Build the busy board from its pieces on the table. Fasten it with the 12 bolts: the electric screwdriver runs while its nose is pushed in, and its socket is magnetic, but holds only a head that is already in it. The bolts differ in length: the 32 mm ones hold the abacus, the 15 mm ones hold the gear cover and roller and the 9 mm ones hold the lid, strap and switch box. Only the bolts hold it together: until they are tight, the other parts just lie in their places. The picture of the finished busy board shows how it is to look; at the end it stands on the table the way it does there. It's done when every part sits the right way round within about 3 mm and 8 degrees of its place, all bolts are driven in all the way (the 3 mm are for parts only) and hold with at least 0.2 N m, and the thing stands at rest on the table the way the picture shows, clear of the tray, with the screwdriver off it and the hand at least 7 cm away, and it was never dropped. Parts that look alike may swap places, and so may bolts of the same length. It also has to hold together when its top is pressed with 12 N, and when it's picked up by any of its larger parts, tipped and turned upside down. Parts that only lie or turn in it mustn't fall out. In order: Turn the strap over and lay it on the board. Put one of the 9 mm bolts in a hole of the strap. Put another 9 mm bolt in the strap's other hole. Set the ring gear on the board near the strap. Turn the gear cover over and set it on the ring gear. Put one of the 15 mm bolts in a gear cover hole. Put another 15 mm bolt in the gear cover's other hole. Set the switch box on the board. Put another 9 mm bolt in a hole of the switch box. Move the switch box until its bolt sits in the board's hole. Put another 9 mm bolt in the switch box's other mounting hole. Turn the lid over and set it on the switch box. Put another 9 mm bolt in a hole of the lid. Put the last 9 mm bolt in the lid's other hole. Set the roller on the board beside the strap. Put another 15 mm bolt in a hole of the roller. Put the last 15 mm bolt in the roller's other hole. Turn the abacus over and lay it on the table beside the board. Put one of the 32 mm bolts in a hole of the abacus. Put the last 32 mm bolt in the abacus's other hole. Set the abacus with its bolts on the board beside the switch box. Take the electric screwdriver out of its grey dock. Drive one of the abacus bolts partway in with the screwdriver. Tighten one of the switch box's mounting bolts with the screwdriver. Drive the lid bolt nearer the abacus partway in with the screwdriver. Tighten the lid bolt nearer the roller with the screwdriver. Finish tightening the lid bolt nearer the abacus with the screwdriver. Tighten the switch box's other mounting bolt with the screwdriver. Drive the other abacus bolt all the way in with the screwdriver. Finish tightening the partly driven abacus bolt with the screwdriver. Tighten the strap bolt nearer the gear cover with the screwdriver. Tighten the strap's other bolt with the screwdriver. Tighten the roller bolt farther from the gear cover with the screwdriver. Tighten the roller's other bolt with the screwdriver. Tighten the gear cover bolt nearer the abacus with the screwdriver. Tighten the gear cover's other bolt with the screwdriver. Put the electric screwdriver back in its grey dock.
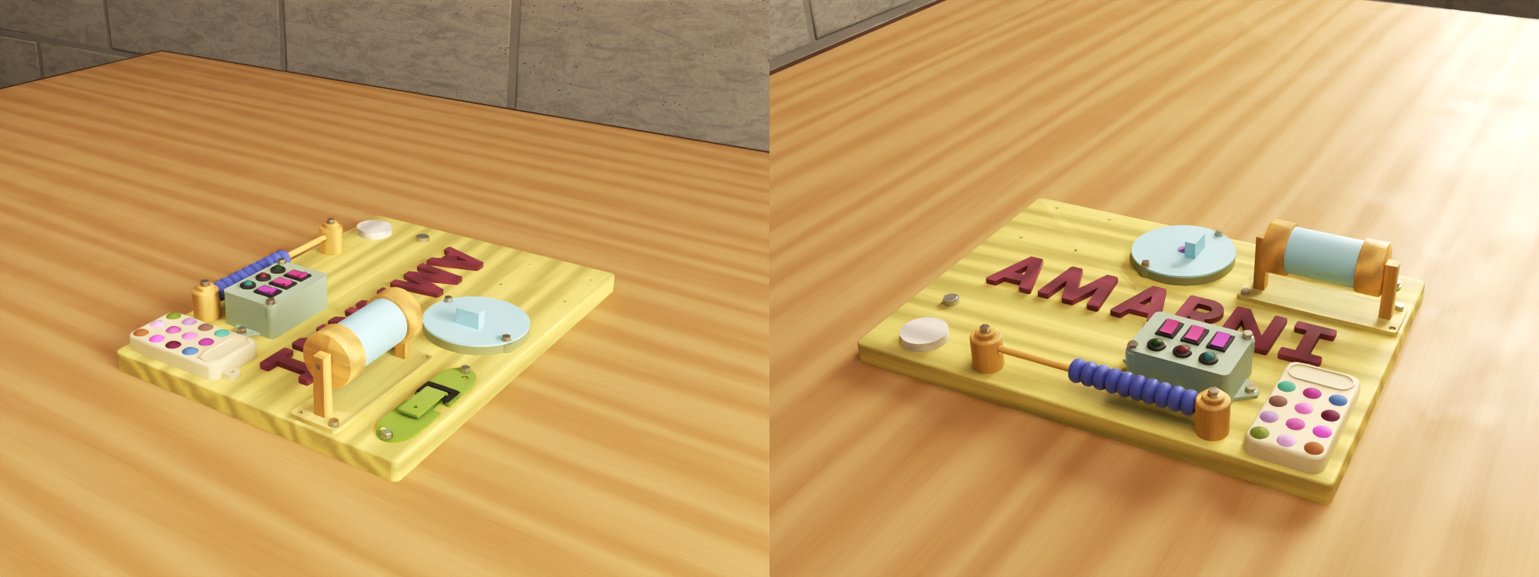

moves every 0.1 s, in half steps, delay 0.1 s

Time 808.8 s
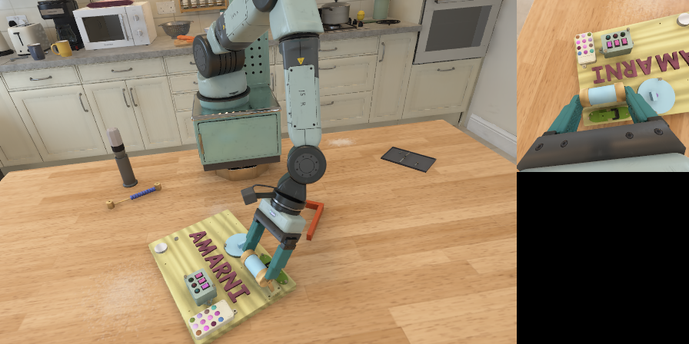C533 R491626364456585472446500584077e510503417

hold
hold
hold
hold
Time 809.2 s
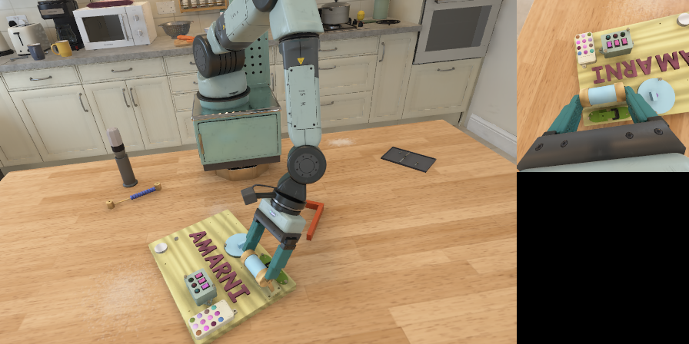C533 R491626364456585472446500584077e510503417

hold
hold
hold
hold
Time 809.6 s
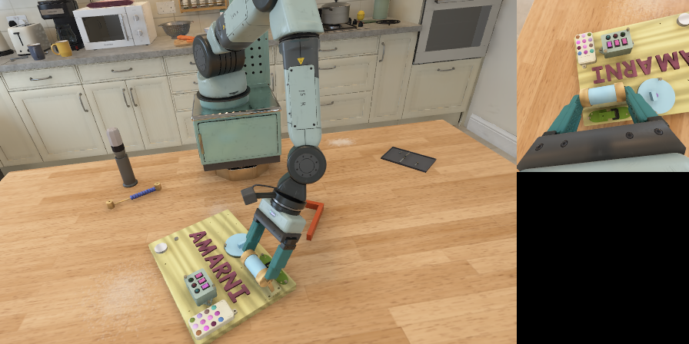C533 R491626364456585472446500584077e510503417

hold
hold
hold
hold
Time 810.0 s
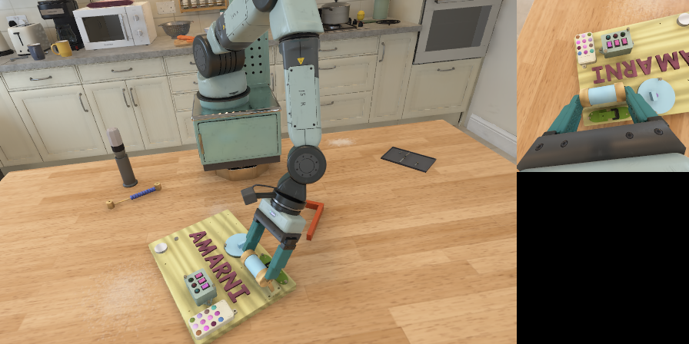C533 R491626364456585472446500584077e510503417

hold
hold
hold
hold
